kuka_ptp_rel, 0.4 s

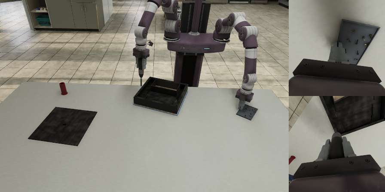R joints 30 24 25 88 0 43 0, 423 -399 268, 0 0 -100, 50 86 0, 35. L joints 12 61 32 64 0 22 -49, 493 281 16, 2 0 -100, 60 80 1, 3. Torso joints 778. Base. Camera 1650 -311 877, -82 -4 -56, -6 100 0

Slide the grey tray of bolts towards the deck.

R: PTP_REL {A1 -0.12, A2 0.13, A3 -0.05, A4 -0.14, A5 -0.06, A6 0.08, A7 0.16}
R: GRIP(24.9)
L: PTP_REL {A1 -0.22, A2 0.03, A3 0.19, A4 0.12, A5 -0.68, A6 -0.40, A7 0.23}
L: GRIP(17.9)
